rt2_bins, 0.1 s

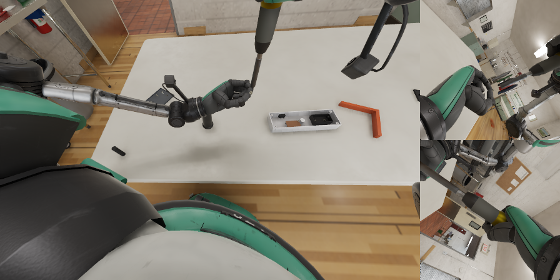R 452 109 435, 78 62 -6, -62 78 -5, 0, tips 36 65 102, 20 36 70, 6 35 70, -9 32 64, -22 31 60. L 407 63 235, -8 -96 26, -100 8 0, 0, tips 17 -40 106, 19 -52 108, 7 -43 70, -10 -41 63, -21 -39 57. Base. Head 26 54. Camera 126 32 498, 41 25 -88, 43 -90 -6

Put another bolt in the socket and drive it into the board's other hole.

0 128 128 126 128 128 128 255 128 128 128 128 128 128 128 128 128 128 128 128 128 128 128 128 128 128 128 128 128 255 128 128 128 128 128 128 128 128 128 128 128 128 128 128 128 128 128 128 128 128
